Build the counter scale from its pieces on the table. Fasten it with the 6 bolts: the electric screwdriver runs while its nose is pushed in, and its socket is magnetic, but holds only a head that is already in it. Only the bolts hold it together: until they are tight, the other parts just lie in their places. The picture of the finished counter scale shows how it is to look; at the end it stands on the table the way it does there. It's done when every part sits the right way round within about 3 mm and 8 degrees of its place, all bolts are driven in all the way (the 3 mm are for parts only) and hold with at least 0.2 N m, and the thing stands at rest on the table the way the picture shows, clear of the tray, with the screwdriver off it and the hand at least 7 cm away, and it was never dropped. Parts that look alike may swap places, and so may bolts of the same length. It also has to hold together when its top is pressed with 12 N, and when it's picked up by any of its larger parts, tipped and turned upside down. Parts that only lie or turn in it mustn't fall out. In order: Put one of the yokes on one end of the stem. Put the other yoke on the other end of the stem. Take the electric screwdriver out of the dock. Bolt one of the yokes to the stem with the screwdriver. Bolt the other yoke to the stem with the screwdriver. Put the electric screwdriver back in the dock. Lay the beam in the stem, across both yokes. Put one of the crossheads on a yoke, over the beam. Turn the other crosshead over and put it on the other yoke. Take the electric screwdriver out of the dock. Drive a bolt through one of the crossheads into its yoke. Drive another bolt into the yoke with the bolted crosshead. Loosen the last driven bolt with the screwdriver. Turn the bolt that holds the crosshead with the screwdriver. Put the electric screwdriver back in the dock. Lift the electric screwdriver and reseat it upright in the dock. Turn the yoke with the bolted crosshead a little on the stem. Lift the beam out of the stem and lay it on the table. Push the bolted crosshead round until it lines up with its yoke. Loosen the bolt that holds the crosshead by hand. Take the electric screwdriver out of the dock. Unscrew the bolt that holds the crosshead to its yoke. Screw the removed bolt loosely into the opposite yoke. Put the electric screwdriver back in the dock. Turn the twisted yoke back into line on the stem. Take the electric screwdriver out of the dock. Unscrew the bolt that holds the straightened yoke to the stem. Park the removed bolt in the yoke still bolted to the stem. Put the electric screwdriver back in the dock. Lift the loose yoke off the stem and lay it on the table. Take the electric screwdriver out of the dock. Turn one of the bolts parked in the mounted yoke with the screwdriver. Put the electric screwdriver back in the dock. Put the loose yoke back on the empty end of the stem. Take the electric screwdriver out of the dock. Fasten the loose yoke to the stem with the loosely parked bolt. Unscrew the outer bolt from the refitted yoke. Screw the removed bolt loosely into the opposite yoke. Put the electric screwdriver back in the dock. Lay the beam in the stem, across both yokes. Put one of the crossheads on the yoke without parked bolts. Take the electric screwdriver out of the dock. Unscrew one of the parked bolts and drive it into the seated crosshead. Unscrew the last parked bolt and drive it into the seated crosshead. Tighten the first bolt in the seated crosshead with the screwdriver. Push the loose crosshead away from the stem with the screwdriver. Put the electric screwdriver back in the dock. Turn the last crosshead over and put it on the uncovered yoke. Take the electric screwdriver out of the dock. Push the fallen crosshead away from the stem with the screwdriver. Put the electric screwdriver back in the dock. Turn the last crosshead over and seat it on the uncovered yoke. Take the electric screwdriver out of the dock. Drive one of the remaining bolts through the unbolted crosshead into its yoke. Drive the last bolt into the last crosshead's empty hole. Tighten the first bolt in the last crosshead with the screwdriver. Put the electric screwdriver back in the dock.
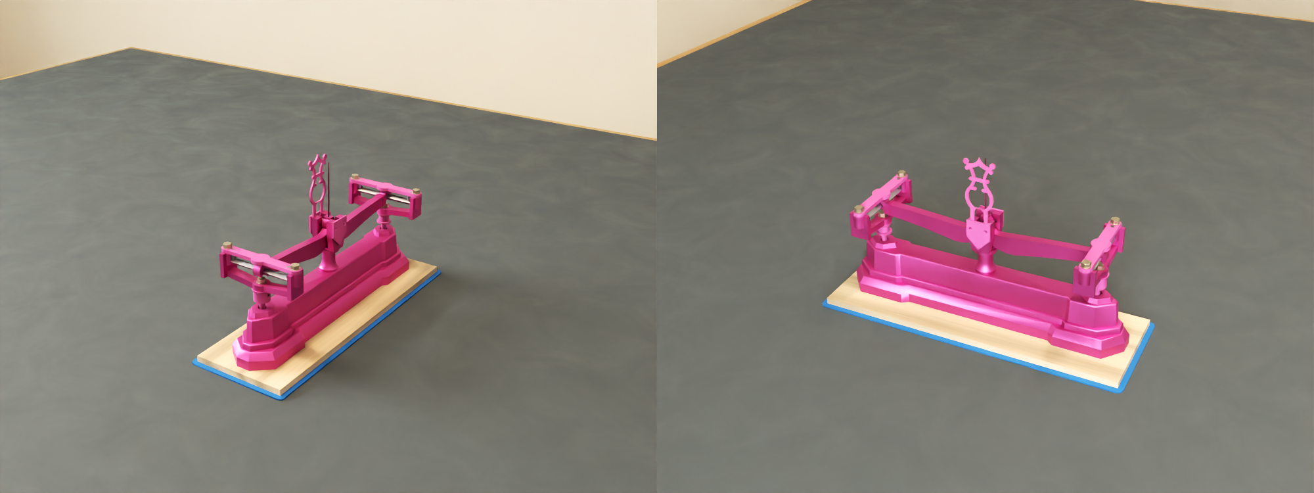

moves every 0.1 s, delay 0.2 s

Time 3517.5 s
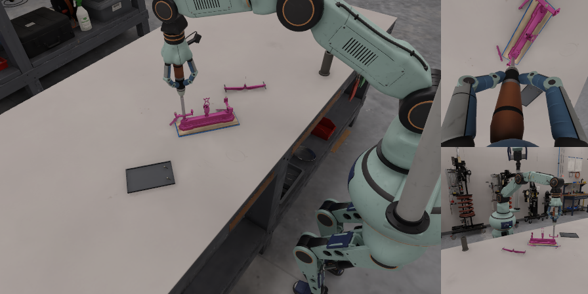C546 R465661470501600502538502408022t500475644i514507642m486507642e545584438

hold
R500499500
hold
hold
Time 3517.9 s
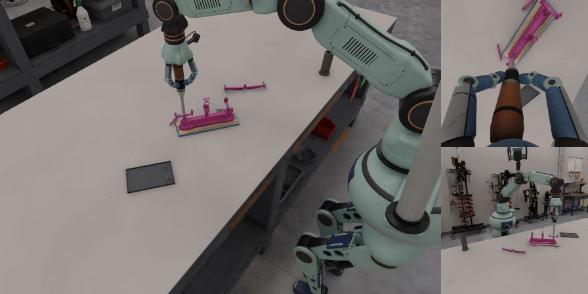C546 R465661470501600503540502408022t500475644i514507642m486507642e545584438

hold
hold
hold
hold
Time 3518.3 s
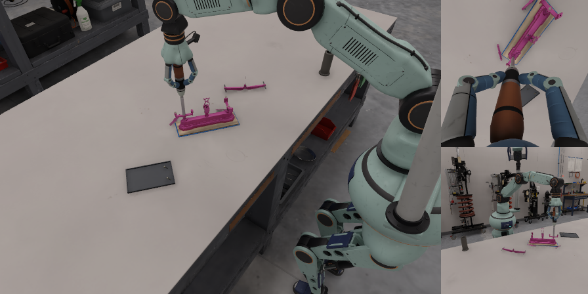C546 R465661470501600503540502408022t500475644i514507642m486507642e545584438

hold
hold
hold
hold
hold
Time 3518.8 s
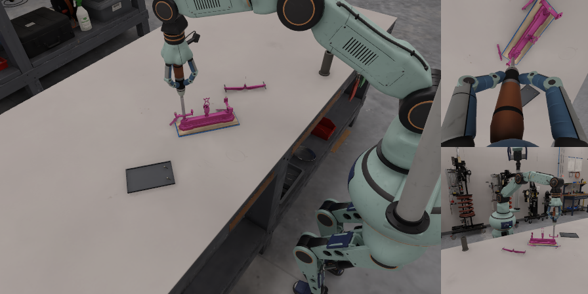C546 R465661470501600503540502408022t500475644i514507642m486507642e545584438

hold
hold
hold
hold
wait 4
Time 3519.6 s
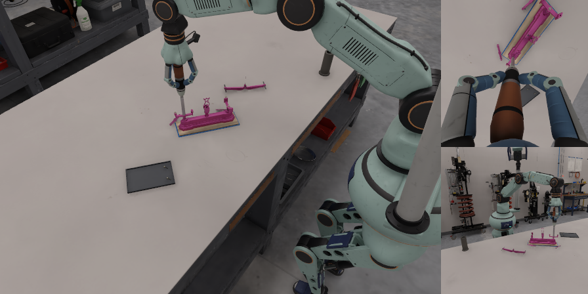C546 R465661470501600503540502408022t500475644i514507642m486507642e545584438

hold
hold
hold
hold
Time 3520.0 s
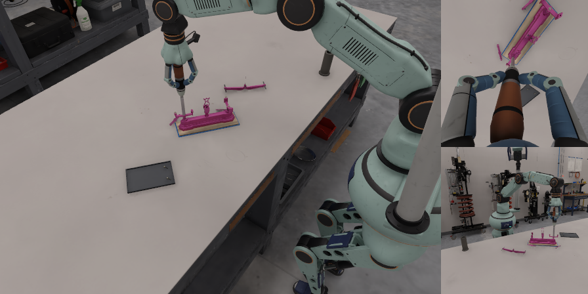C546 R465661470501600503540502408022t500475644i514507642m486507642e545584438

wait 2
R500497500
R500496500i479483483
R500493500
R500490500
R500489500500503500500
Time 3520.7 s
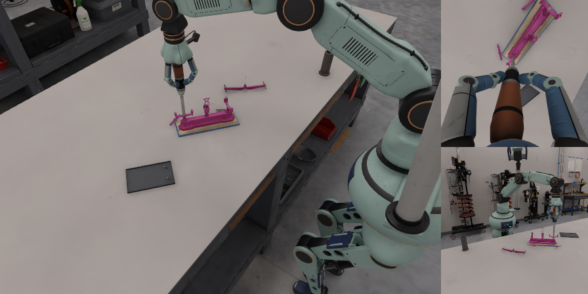C546 R465661470501600502540502408022t500475644i514507642m486507642e545584438

R501489499500508500500
R501492499500515500500
R500494499500522500500
R499497499500528501500
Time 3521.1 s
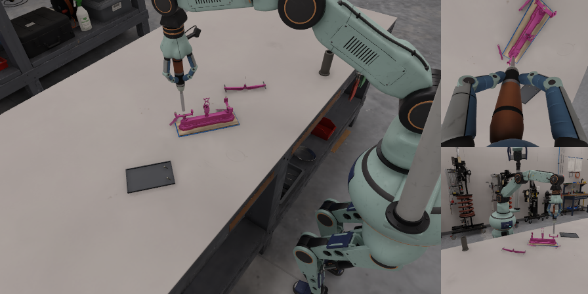C546 R465656470501600502528502404022t500475644i514507642m486507642e545583438

R499499499500531501500
R500500500500532501500
R500500500500532501500
R500500500500533501500
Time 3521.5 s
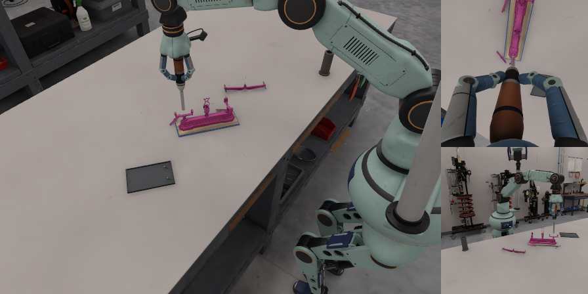C546 R465656470501600502482502402022t500475644i514507642m486507642e545583438

R500500499500533501500
R500500500500532501500
R499500500500533501500
R499500500500533501500
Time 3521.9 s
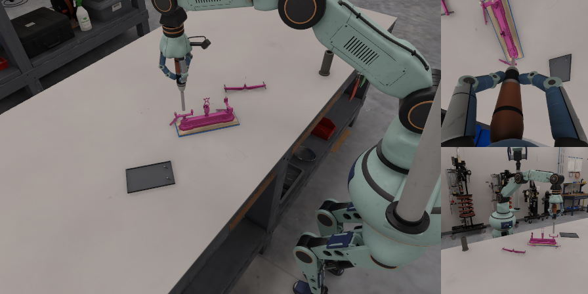C546 R465656470501600502437502422022t500475644i514507642m486507642e545583438

R500500500500533501500
R500500500500533502500
R500500501500533502500
R500500501500533501500
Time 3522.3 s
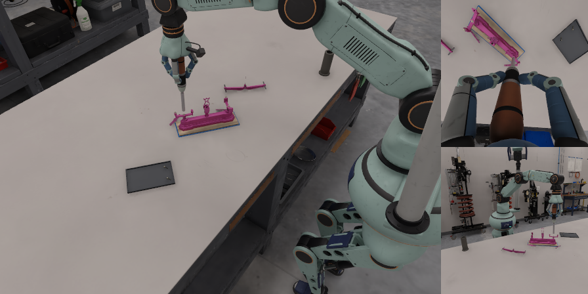C546 R464657470499600502407500463022t500475644i514507642m486507642e546583438

R500500501500532501500
R500500501499532501500
R500499501499533501500
R500500502500533501500
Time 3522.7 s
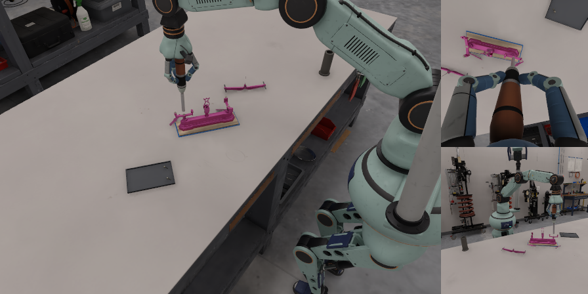C546 R464657470499600502401499512022t500475644i514507642m486507642e546583438

R501500501500533501500
R501500501499533501500
R500500501499532501500
R500500502500532501500
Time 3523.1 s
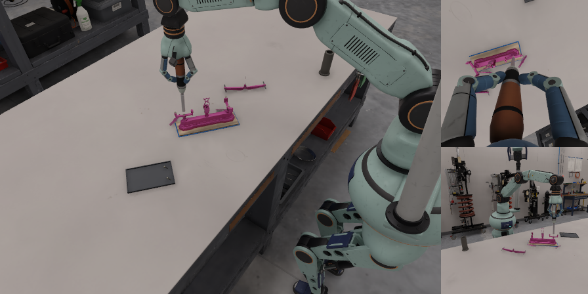C546 R464657471499600502419498559022t500475644i514507642m486507642e546583438

R501499501500533501500
R501499501499533501500
R501500501499532501500
R501501501499532501500
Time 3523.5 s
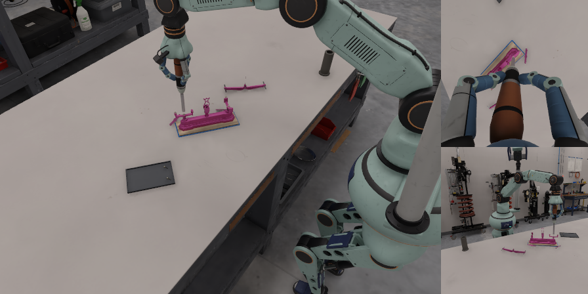C546 R465658471498600502458497590022t500475644i514507642m486507642e546583439

R502500500499533501500
R502500500499533501500
R501500500499533501500
R501500501500533501500
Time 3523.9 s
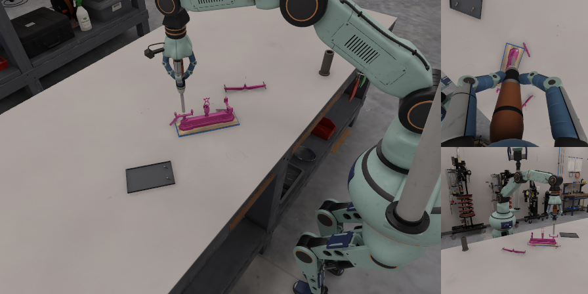C546 R465658472498600502506499600022t500475644i514507642m486507642e546582439

R502499501500532501500
R502500500499532501500
R501500499499533500500
R501500499499533500500
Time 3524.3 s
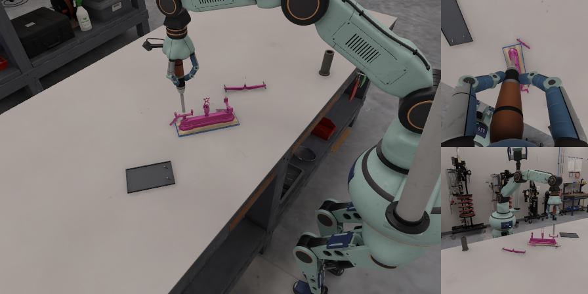C546 R466659472498600502553500584022t500475644i514507642m486507642e547581439

R501500499499533501500
R502500500499533501500
R502500500499532501500
R501500499499529501500
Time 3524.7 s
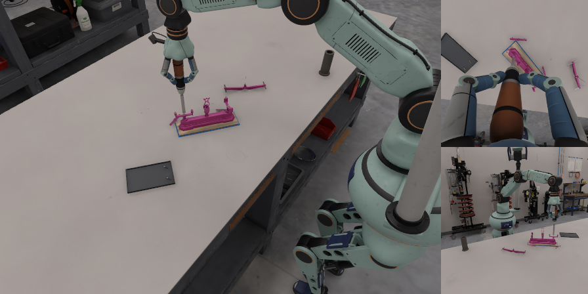C546 R466659472498600502588501547022t500475644i514507642m486507642e547581439

R501500499499525500500
R501500500500518500500i480482483
R501500500500511500500
R500499499500506500500
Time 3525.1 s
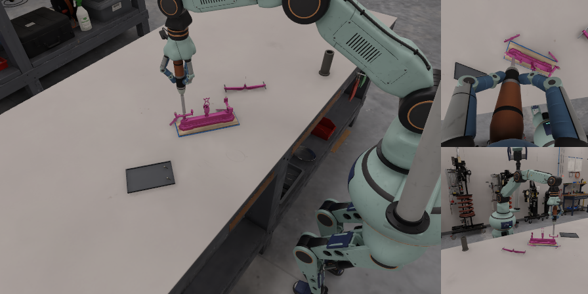C546 R467659472498600501599502514022t500475644i514507642m486507642e547581439

R500499500
hold
hold
hold
hold
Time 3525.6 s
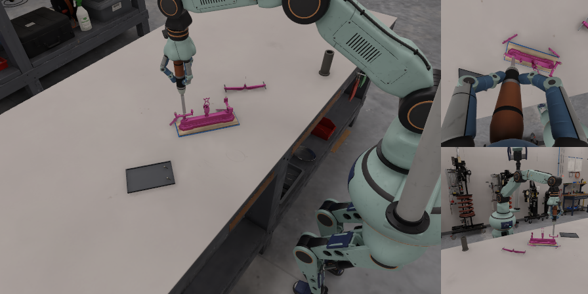C546 R467659472498600502600502506022t500475644i514507642m486507642e547581439

hold
hold
hold
hold
hold
hold
Ri480483483m519483484
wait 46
R499500500
R499501500
R499502500
R499502500
R499502500
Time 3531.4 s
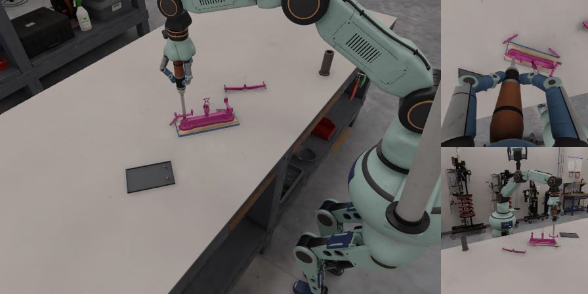C546 R466660472498600502600502506022t500475644i514507642m486507642e547581439

R500502500
R500499500
hold
R500499500
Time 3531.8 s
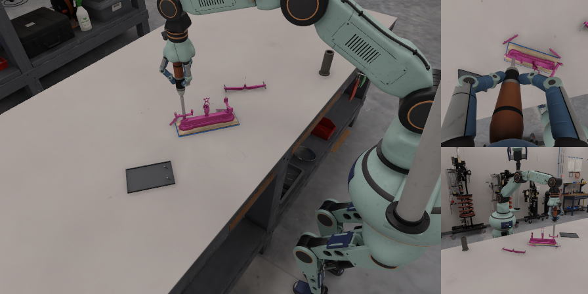C546 R466661472498600502600502506022t500475644i514507642m486507642e547582439

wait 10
Ri480482483
hold
Rt500529484
hold
Rt500528484
hold
hold
hold
hold
hold
hold
hold
hold
hold
R500498500
hold
R500498500
hold
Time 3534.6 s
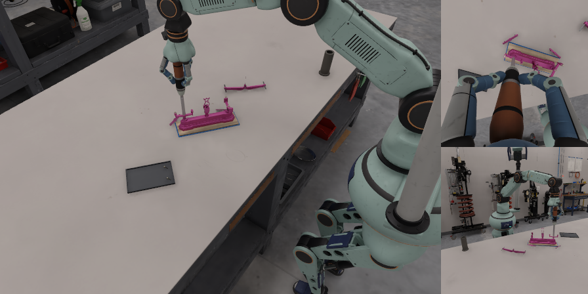C546 R466661472498600502600502506022t500475644i514507642m486507642e547582439

R500500500
R500502500
R500502500
R500499500
hold
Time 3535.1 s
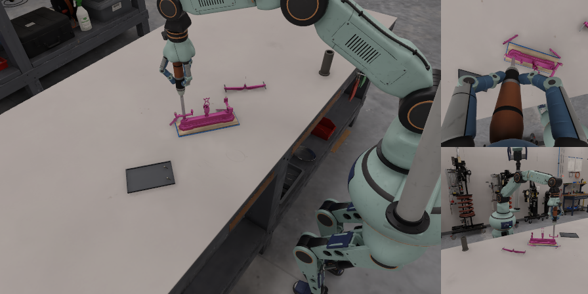C546 R466661472498600502600502506022t500475644i514507642m486507642e547582439

hold
hold
hold
hold
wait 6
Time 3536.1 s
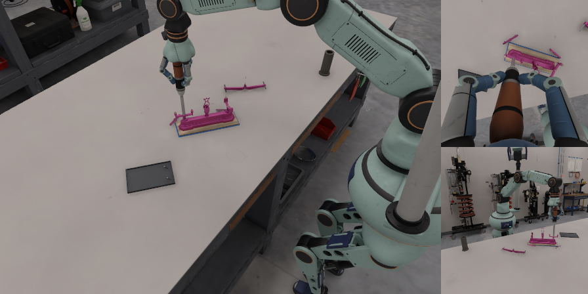C546 R466661472498600502600502506022t500475644i514507642m486507642e547582439

hold
hold
hold
hold
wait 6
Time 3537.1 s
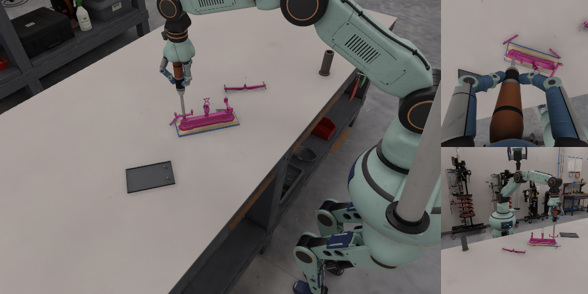C546 R466661472498600502600502506022t500475644i514507642m486507642e547582439

hold
hold
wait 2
R500499500500494500500
R500500501500486500500
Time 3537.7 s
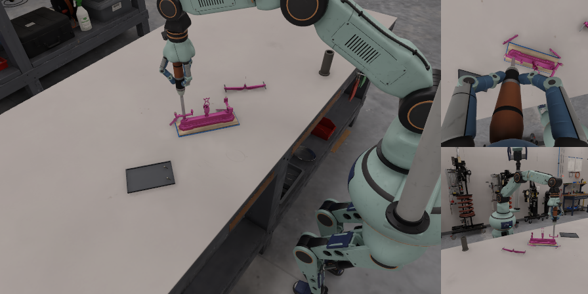C546 R466661472498600502600502506022t500475644i514507642m486507642e547582439

R499500502500474500500
R499500502500463500500
R499500502500458500500t500529484
R499500502500456500500
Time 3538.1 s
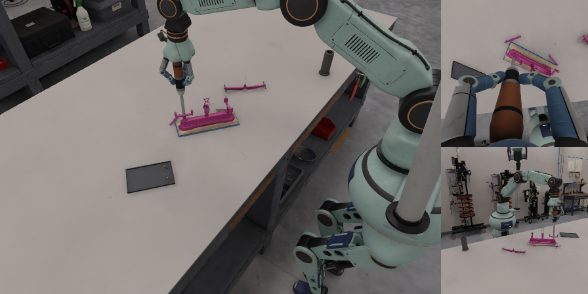C546 R466661472498600501593502536022t500475644i514507642m486507642e546583439

R499500501500456500500
R499500501500456500500t500528484
R499499501500456500500
R498499501499456500500
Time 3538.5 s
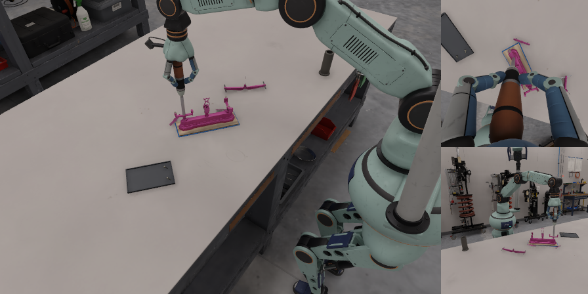C546 R465661473498600500550501586022t500475644i514507642m486507642e546584440

R498499501499456500500t500529484
R498499500500456500500
R498499499500456500500
R498500499500456500500t500528484
